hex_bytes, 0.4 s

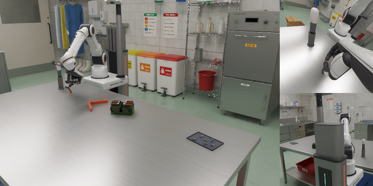R -540 548 1718, -25 97 6, 21 -1 98, 0, tips 25 52 155, 26 82 157, 9 64 89, -14 61 79, -32 59 72. Base. Camera 598, 0 33 95, 100 1 0

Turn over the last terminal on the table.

8168357F3773C4593EFFF800800800800800800800800800800800800800800800800800800
